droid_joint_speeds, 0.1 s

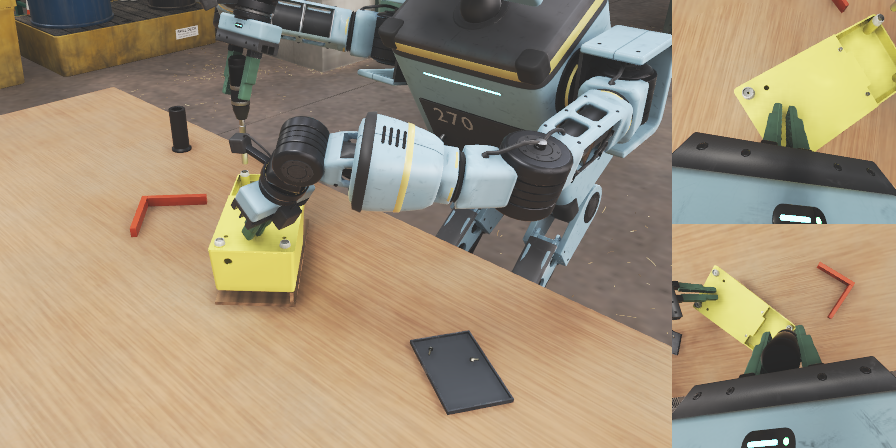R joints 135 50 -70 113 -89 104 -120, 507 -236 278, 35 1 -94, 3 -100 0, 32. L joints 117 10 -77 62 -78 71 -42, 629 -52 127, 0 -57 -82, -100 0 0, 8. Torso joints 313. Base. Camera 1160 668 656, -61 -61 -51, -71 70 0

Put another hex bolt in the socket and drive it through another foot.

[0.29, 0.02, -0.30, -0.05, 0.12, -0.15, -0.02, 1.00, 0.04, 0.00, 0.01, -0.01, 0.01, 0.03, 0.01, 0.92, -0.020, 0.000, 0.000, 0.00]
